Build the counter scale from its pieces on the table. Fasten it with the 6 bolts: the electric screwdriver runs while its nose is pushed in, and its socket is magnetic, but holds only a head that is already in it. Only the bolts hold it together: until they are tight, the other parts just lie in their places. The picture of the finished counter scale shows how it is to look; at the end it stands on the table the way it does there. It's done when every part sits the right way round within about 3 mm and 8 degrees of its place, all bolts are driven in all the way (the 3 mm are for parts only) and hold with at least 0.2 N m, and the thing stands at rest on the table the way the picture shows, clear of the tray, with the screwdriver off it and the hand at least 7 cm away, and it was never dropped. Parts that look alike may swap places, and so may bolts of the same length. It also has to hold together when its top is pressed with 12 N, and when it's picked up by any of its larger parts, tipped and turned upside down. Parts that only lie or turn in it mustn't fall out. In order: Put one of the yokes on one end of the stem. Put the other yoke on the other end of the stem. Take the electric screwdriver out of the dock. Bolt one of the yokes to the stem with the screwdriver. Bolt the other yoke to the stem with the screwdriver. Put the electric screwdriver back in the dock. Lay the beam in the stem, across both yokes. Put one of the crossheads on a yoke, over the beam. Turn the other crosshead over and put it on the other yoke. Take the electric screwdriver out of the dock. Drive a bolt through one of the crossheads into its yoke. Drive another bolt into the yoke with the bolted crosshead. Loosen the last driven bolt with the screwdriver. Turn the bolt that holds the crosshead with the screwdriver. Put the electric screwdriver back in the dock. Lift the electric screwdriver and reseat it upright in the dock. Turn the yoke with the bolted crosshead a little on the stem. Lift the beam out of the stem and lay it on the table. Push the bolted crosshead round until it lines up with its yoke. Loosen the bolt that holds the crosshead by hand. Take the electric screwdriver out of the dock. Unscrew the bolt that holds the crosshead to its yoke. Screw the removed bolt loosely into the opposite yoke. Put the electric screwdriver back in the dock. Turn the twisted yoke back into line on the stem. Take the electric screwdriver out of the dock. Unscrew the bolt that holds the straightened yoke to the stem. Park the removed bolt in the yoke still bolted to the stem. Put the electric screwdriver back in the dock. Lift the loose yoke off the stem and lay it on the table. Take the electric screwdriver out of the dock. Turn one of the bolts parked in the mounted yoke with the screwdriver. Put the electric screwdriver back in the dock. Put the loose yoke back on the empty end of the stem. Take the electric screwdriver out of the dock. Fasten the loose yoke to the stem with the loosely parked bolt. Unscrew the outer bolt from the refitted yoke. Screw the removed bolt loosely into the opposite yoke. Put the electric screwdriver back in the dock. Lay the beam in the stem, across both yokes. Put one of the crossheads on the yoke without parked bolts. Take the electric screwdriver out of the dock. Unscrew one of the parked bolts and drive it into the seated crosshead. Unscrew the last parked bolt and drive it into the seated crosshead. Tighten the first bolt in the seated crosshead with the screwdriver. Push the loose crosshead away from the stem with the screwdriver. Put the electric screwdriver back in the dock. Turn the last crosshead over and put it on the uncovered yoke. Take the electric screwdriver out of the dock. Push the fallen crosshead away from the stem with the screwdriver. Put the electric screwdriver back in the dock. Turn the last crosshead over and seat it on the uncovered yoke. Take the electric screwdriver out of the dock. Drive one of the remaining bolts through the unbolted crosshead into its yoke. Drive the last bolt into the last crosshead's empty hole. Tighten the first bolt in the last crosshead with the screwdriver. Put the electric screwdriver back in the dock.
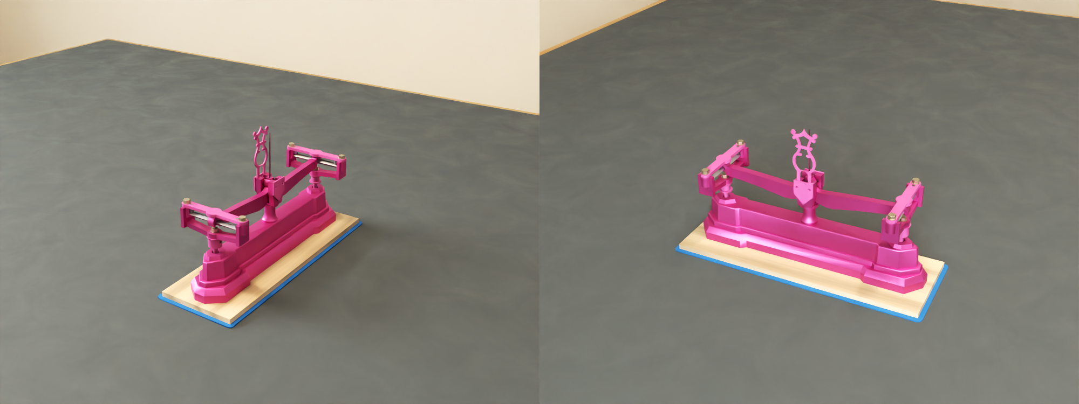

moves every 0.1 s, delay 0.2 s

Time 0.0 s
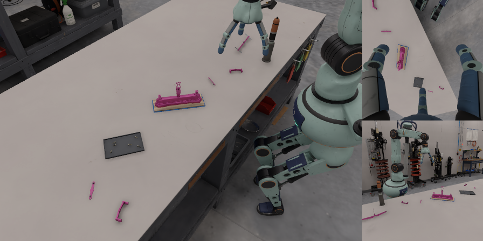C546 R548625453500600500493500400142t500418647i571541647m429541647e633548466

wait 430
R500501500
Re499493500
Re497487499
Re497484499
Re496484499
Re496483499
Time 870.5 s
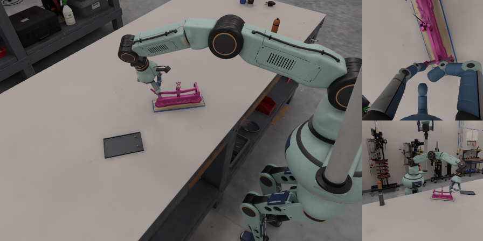C546 R472690479530590533440545434010t500500647i517509608m483510608e533608434

hold
hold
hold
hold
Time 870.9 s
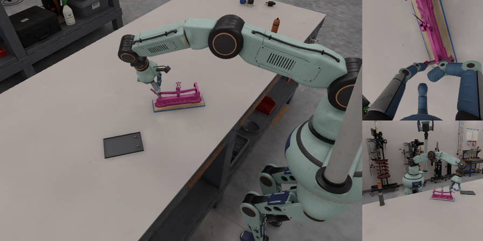C546 R472690479530590533440545434010t500500647i517509608m483510608e533608434

Rt500501500
hold
hold
hold
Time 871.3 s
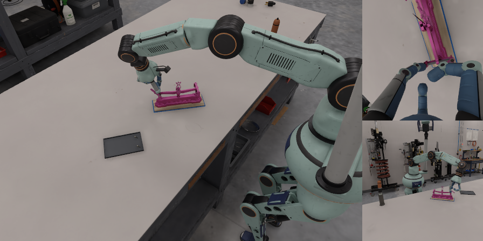C546 R472690479530590533440545434010t500500647i517509608m483510608e533608434

R500500500
R500499500
R501499500
R501499500
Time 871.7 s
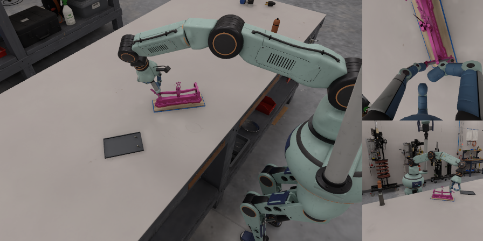C546 R472690479530590533440545434010t500500647i517509608m483510608e533608434

R501499499t500499500
hold
R500500499
R500501499
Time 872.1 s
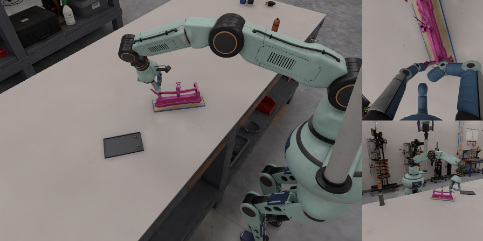C546 R472689478530590533440545434010t500500647i517509608m483510608e533607434

R500502500
R500503500
hold
R500502500
Rt500501500
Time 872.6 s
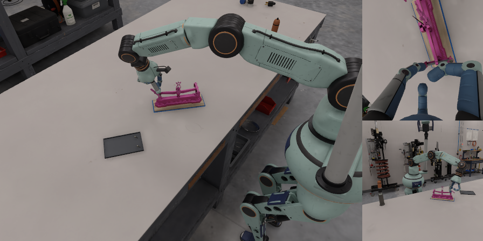C546 R472690478530590533440545434010t500500647i517509608m483510608e533608434

R500500500
hold
hold
hold
